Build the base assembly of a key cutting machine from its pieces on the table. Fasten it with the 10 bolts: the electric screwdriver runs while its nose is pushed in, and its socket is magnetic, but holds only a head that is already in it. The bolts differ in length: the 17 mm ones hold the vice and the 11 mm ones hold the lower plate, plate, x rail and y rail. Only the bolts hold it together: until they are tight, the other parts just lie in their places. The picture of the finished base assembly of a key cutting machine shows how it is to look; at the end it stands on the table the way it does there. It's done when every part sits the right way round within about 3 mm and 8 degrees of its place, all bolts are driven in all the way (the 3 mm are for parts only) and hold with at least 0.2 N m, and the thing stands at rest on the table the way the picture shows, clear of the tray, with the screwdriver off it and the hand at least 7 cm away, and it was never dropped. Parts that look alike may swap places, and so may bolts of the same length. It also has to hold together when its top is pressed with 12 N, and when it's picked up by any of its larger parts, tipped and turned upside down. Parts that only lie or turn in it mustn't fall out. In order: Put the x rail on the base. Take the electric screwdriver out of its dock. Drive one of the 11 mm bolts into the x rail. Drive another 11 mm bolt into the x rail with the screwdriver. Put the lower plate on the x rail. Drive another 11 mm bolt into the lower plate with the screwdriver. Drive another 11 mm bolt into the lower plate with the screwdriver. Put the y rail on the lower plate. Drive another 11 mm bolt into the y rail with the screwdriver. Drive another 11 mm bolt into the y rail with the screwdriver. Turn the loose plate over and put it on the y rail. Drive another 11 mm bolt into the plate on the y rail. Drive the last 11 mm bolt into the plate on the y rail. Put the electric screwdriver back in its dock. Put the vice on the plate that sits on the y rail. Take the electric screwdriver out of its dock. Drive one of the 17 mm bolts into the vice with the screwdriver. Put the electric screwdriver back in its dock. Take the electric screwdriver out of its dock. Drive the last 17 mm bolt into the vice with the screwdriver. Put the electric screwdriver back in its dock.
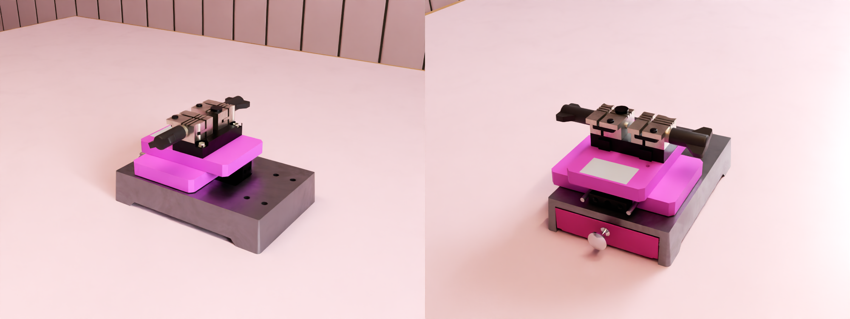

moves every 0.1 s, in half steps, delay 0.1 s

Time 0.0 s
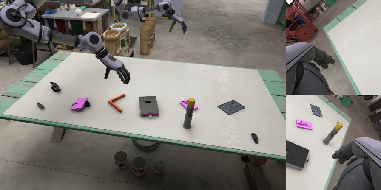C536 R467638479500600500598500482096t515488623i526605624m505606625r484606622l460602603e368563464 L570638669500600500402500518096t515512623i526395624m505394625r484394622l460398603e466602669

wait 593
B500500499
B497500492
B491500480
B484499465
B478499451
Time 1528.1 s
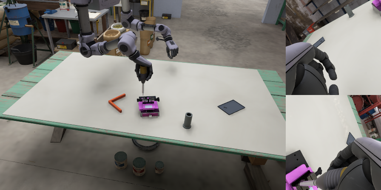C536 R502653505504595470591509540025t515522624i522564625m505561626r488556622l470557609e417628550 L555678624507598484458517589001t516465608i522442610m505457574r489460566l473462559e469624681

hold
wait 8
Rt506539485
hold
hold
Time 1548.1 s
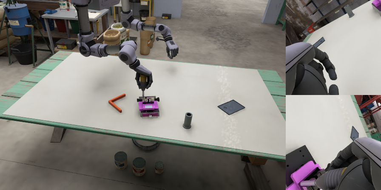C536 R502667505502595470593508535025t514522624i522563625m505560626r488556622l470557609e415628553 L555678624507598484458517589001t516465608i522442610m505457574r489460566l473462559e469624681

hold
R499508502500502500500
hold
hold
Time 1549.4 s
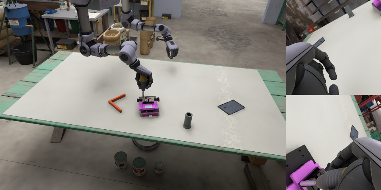C536 R503667505502595470594508534025t514522624i522563625m505560626r488556622l470557609e415628554 L555678624507598484458517589001t516465608i522442610m505457574r489460566l473462559e469624681

hold
R499508502500502500500
hold
R499510502
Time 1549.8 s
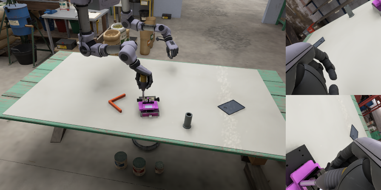C536 R503667505502595470594509533025t515522624i522563625m505560626r488556622l470557609e415628554 L555678624507598484458517589001t516465608i522442610m505457574r489460566l473462559e469624681

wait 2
R499508502
R499508502502502500500
hold
R499510502
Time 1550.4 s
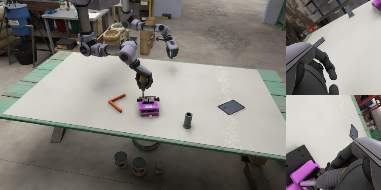C536 R503667505502595470594508532025t515522624i522563625m505560626r488556622l470557609e415628554 L555678624507598484458517589001t516465608i522442610m505457574r489460566l473462559e469624681

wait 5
Rt508537487i498475489m499494497
R499506502t507529492i498479492m499496499
R499504502t505521496i499484495m499497499
R499504502t503514498i499489497m500498499
R499506502t502510499i499492498m500499499
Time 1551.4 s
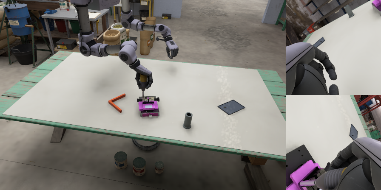C536 R503667505502595470594508532026t515521624i522563625m505560627r488556622l470557609e415628554 L555678624507598484458517589001t516465608i522442610m505457574r489460566l473462559e469624681

R499508502t501504499i500497499
Rt500501500i500501500m500501500
Rt500500499r500501500l500501500
Ri500501500m500501500r500502500l500502500
Rt501500500i500501500m500502500
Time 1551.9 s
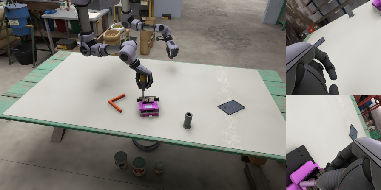C536 R503667505502595470594508532029t514519624i522565625m505562626r488556622l470557609e415628554 L555678624507598484458517589001t516465608i522442610m505457574r489460566l473462559e469624681

Rt501498500i500503500m500503500r500504500l499504500
Rt501497500i501506500m500508500r499508500l499507500
Rt501496500i501509500m500512499r499509499l498509500
Rt500499500i501506500m500509499r499512500l497513500
Rt500502500r499510500
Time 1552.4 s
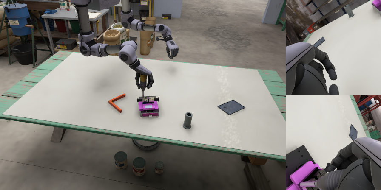C536 R503667505502596470594508532039t515516624i523571625m505569626r488564622l468565609e415628554 L556678624507598484458517589001t516465608i522442610m505457574r489460566l473462559e469624681

Rt500504500
Rt500504500
R498504500500500502500r500501500
R496502501t500503500
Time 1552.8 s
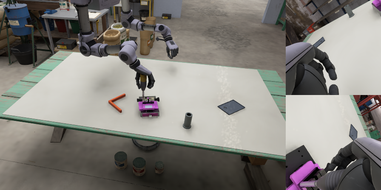C536 R503667505502596470594508532041t515517624i523574625m505574625r487574622l466574609e415628554 L555678624507598484458517589001t516465608i522442610m505457574r489460566l473462559e469624681

R496502501499500504500
R495504503500502508500t500503500
R497504503500502508500
R496504501501500506500
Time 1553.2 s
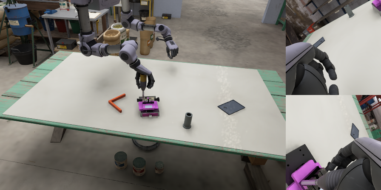C536 R502667505499595470594511531039t515519624i523574625m505574625r487574622l466575609e416628555 L555678624507598484458517589001t516465608i522442610m505457574r489460566l473462559e469624681

R496504501501500504500
hold
Rt500499500
R498504500t500502500i500498500m500498500r500498500l500498500
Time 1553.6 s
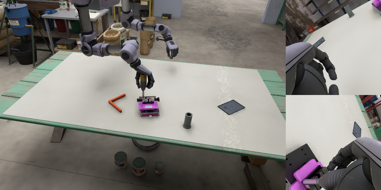C536 R502667505496595470594513531038t515521624i523574625m505574625r487574622l466575609e417628555 L555678624507598484458517589001t516465608i522442610m505457574r489460566l473462559e469624681

Rt500505500i500495500m500495500r500495500l501495500
Rm500495500
Rt500500499i500495500m500495500r500495500l501495500
Rt500499500i500495500m500495500r500495500l501495500
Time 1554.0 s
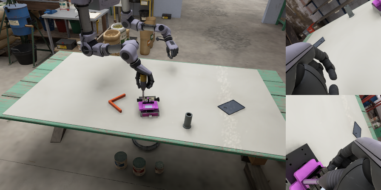C536 R502667505496595470594513531033t515522625i523570625m505570625r487570622l467571609e417628555 L555678624507598484458517589001t516465608i522442610m505457574r489460566l473462559e469624681

Ri500495500m500495500r500495500l501495500
Ri500499500m500495500r500495500l501495500
R498506500t500503500i500498500m500499500r500495500l501495500
R498508500t500505499i500498499
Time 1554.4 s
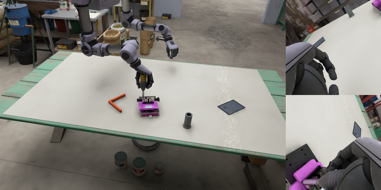C536 R502667505496595470594513531030t515520625i522566626m505565626r488564622l468565609e417628555 L556678624507598484458517589001t516465608i522442610m505457574r489460566l473462559e469624681

R498510500
R499510502t501506499i500497499m500498499r500497500l500498500
Rr500498500
R497508503i500498500
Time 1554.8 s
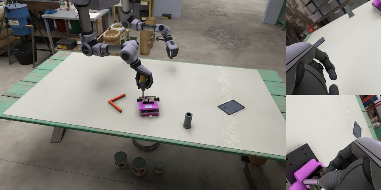C536 R502667505496595470594513531029t514521624i522565625m505566626r488560622l469561609e417628555 L555678624507598484458517589001t516465608i522442610m505457574r489460566l473462559e469624681

R498506499
Rt501504499i500499500
hold
hold
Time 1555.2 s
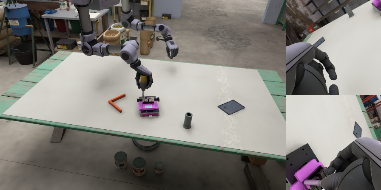C536 R502668506497595469594514531027t515522624i522563625m505566626r488559622l469560609e417628556 L555678624507598484458517589001t516465608i522442610m505457574r489460566l473462559e469624681

R498506499t501504500
R498506500
R499504502
hold
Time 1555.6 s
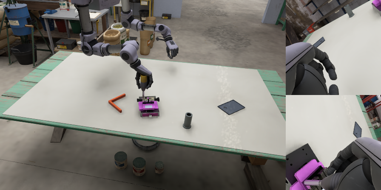C536 R502668506497595469594514531027t515522625i522563625m505566625r488559622l469560609e417628557 L555678624507598484458517589001t516465608i522442610m505457574r489460566l473462559e469624681

R498506499
hold
hold
Rt500504499
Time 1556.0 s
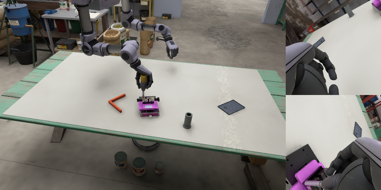C536 R502668506497595469594513531027t515522625i522563625m505565625r488559622l469560609e417628557 L555678624507598484458517589001t516465608i522442610m505457574r489460566l473462559e469624681

hold
hold
hold
Rt501515497i500495499m500495499
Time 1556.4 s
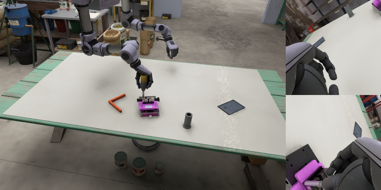C536 R502668506497595469594513531027t515522624i522563625m505565625r488559622l469560609e417628557 L555678624507598484458517589001t516465608i522442610m505457574r489460566l473462559e469624681

Rt503529491i499488496m500491497
Rt505541483i498481493m500487495
Rt506540483m500486494r501493497
Rt506541482m500484493l500498500
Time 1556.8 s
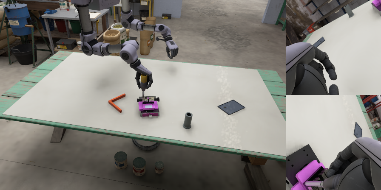C536 R501668507497595469594514532020t514525624i521556623m505565626r488561622l469560609e417628558 L555678624507598484458517589001t516465608i522442610m505457574r489460566l473462559e469624681

Rt506541482i499486494m500482493r501490496l501496500
Ri499484493r501492497
Rt502539482
hold
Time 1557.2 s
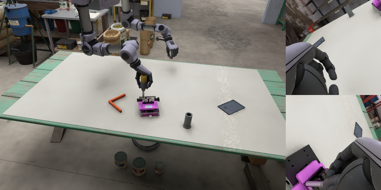C536 R501668507496595470594514531017t517528624i521557624m505565626r488559622l470557609e417628557 L555678624507598484458517589001t516465608i522442610m505457574r489460566l473462559e469624681

R499502496500498502500
R499498496500494502500t501538482m500482492
R500498498502492500500
R498496500502494500500t500538483
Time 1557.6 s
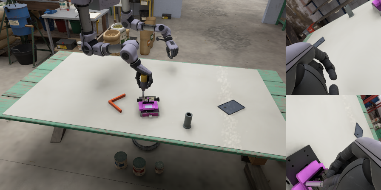C536 R501667507496595470593514533017t518529624i521557624m505565626r488559622l470556609e417628557 L555678624507598484458517589001t516465608i522442610m505457574r489460566l473462559e469624681

R500494500500494500500
R500492500m500481492r501491497
R501490498500502500500
R501488498500508500500r501491496
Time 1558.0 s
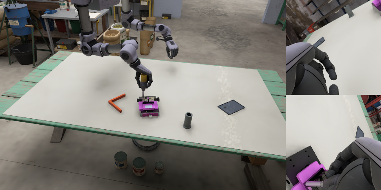C536 R501667507498595470592514537017t517529624i521557624m505565626r488560622l470556609e417628556 L555678624507598484458517589001t516465608i522442610m505457574r489460566l473462559e469624681

R502490500500504502500t499538483r501490496
R500492500500494500500m500481491
R500492500500496500500r501491496
R498494500500506500500i499485493
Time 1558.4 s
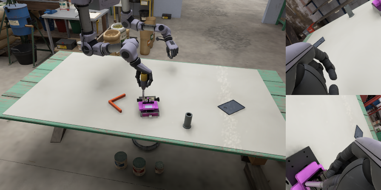C536 R501665507498595470592514536017t517528624i521556624m505565626r488560622l470556609e417628556 L555678624507598484458517589001t516465608i522442610m505457574r489460566l473462559e469624681

R502494500
R500494500500498500500
R500490498
R500486498
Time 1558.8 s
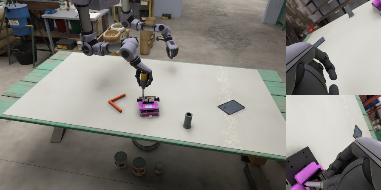C536 R501664507497595470593514535017t516528624i521556624m505565626r488560622l470556609e418628556 L555678624507598484458517589001t516465608i522442610m505457574r489460566l473462559e469624681

R501478498500502500500t499538482
R501468498498504500500
R501462498498504500500t499538483i499486494
R502462500500504500500
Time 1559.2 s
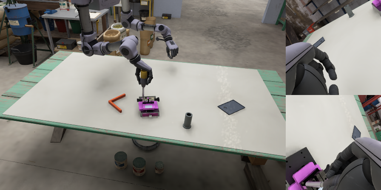C536 R501660507497595470593514534017t516528624i521556624m505565626r488560622l470556609e419628556 L555678624507598484458517589001t516465608i522442610m505457574r489460566l473462559e469624681

R501472498500504500500
R503480497500504500500
R501488498r501490496
hold
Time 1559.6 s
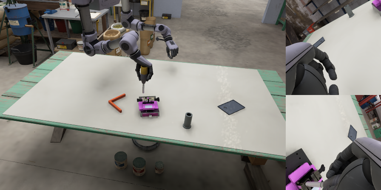C536 R502654506496595470594514531017t516528624i521556624m505565626r488560622l470556609e421628556 L555678624507598484458517589001t516465608i522442610m505457574r489460566l473462559e469624681

Rt499538483
hold
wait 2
Rm500480491
Rt498538483
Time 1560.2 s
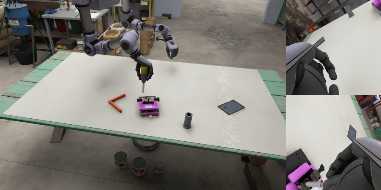C536 R501653506496595470594514531017t516528624i521556624m505565626r488560622l470556609e421628555 L555678624507598484458517589001t516465608i522442610m505457574r489460566l473462559e469624681

hold
hold
Ri499487495
Ri499488495
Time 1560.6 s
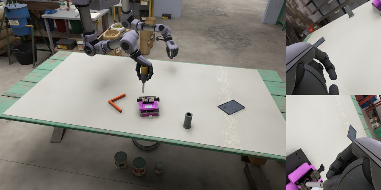C536 R501653506496595470594514531017t515527624i521555624m505565626r488560622l470556609e421628555 L555678624507598484458517589001t516465608i522442610m505457574r489460566l473462559e469624681

hold
Rm500480490
hold
hold
hold
hold
hold
Rr501489495
hold
hold
Rr501490496
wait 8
Ri499489495
Rr501489495
hold
hold
hold
Rr501490495
hold
hold
Rm500479489r501490496
hold
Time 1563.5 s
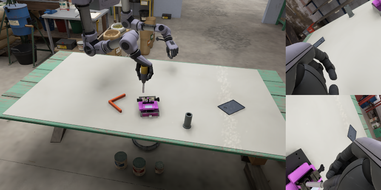C536 R501653506496595470594514531018t514527624i521555624m505565626r488561621l470556609e421628555 L555678624507598484458517589001t516465608i522442610m505457574r489460566l473462559e469624681

hold
hold
hold
hold
hold
hold
hold
hold
Ri499490496
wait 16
Rm500479488
hold
hold
hold
hold
hold
hold
hold
Rm500478489
hold
hold
hold
hold
hold
hold
hold
hold
hold
Rm500478488
hold
hold
hold
Ri500490496
hold
hold
hold
hold
hold
hold
hold
hold
hold
hold
Rt500538484i500491496
hold
hold
hold
hold
Rt500538483
hold
hold
hold
hold
hold
hold
hold
hold
hold
hold
hold
hold
hold
hold
Ri500492497
hold
hold
hold
hold
Rr501490495
hold
hold
hold
hold
Rr501491496
hold
hold
hold
B506499500
B519496499
B534492499
B546489499
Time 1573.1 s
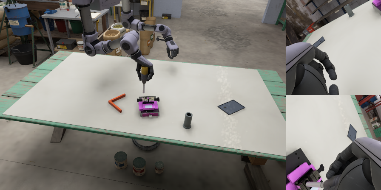C536 R503654505496595471594514531018t515527624i521555624m505565626r488561621l470556609e424628553 L557678623507599484458517589001t516465608i522442610m505457574r489460566l473462559e471624679

R505496497 B550488498
B548489498
B540491499
B525494499
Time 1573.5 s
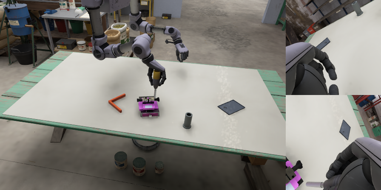C536 R520653491496595470594514530018t514527624i521555624m505565626r488561621l470556609e440628541 L575678608507598484459517590001t516465608i522442610m505457574r489460566l473462559e488624666

hold
hold
hold
hold
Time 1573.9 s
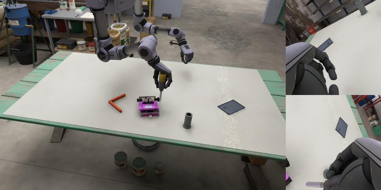C536 R525653486495595471594514530018t514527624i521555624m505565626r488561621l470556609e445628536 L580678604507599484459517590001t516465608i522442610m505457574r489460566l473462559e494624661

hold
hold
hold
hold
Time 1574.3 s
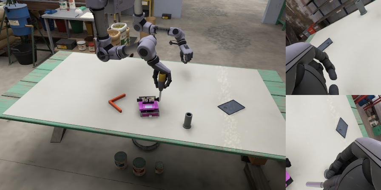C536 R525653487496595470594514530018t514527624i521555624m505565626r488561621l470556609e445628537 L580678604507598484459517590001t516465608i522442610m505457574r489460566l473462559e493624662

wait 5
R502498500
R509498496
R522500489500498498500
R542502478498496499500
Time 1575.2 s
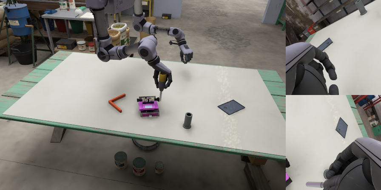C536 R526654486496595470594514530018t514527624i521555624m505565626r488561621l470556609e446628536 L580678604507598484459517590001t516465608i522442610m505457574r489460566l473462559e493624662

R561502470498496499500
R576504466498494499500
R586506462497492497500
R587504459497494497500
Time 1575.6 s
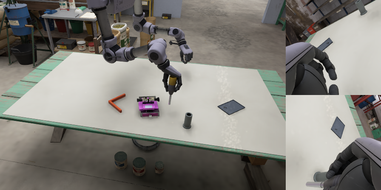C536 R540655479498595469593513534018t514527624i521555624m505565626r488561621l470556609e456627530 L580678604507598484459517590001t516465608i522442610m505457574r489460566l473462559e493624662

R585502460497494497500
R578504464497494497500
R568504468497494497500
R548504477
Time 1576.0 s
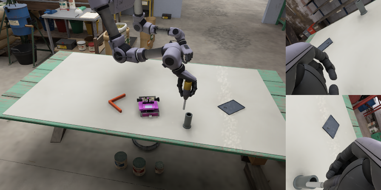C536 R558657471501595468592512538017t515527624i521555624m505565626r488561621l470556609e471622521 L580678604507598484459517590001t516465608i522442610m505457574r489460566l473462559e493624662

R531502485499498496500
R515500492
hold
hold
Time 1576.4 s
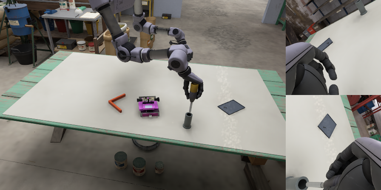C536 R564657468503595468591511539017t515527624i521555624m505565626r488561621l470556609e477619517 L580678604507598484459517590001t516465608i522442610m505457574r489460566l473462559e493624662

Rt501538484
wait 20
Rt500537484
hold
hold
hold
hold
hold
hold
hold
hold
hold
hold
hold
hold
R500500500
R502506500500500502500
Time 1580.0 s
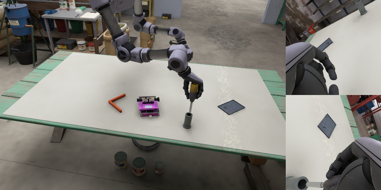C536 R564657468503595468591511539017t515528624i521555624m505565626r488561621l470556609e477619517 L580678604507598484459517590001t516465608i522442610m505457574r489460566l473462559e493624662

R502514500501500504500
R502520501501500504500
R500528502
R500536500500500502500
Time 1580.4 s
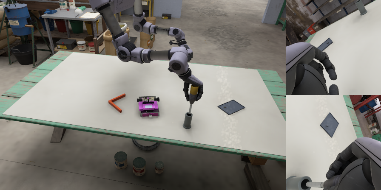C536 R564661468501595468591513539017t515528624i521555624m505565626r488561621l470556609e478618517 L580678604507598484459517590001t516465608i522442610m505457574r489460566l473462559e493624662

R500542498500500502500
R501542498
R501542498
R500540500
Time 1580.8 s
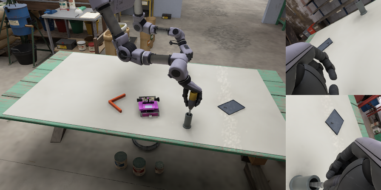C536 R564671468499595469591514540017t515528624i521555624m505565626r488561621l470556609e478618517 L580678604507598484459517590001t516465608i522442610m505457574r489460566l473462559e493624662

R500538500
R500534500
R500524498
R500514500
